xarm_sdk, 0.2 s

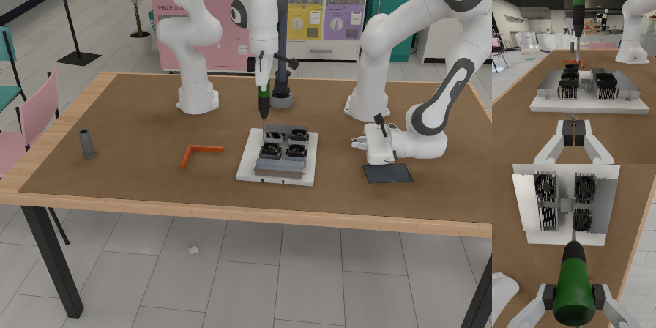R 432 -27 304, 0 2 -100, 100 0 0, 37. L 450 279 104, -1 -100 -1, -100 1 0, 2. Camera 1746 107 939, -80 -12 -59, -13 99 -3
right.set_servo_cartesian([432.1, -26.7, 303.9, 179.9, -1.1, 89.8])
right.set_gripper_position(391)
left.set_servo_cartesian([449.6, 278.6, 104.0, -164.0, -89.3, -106.3])
left.set_gripper_position(23)

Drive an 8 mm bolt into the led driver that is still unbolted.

right.set_servo_cartesian([431.3, -25.4, 306.2, 179.9, -1.0, 89.8])
right.set_gripper_position(0)
left.set_servo_cartesian([449.6, 278.5, 104.0, -164.5, -89.3, -105.9])
left.set_gripper_position(43)
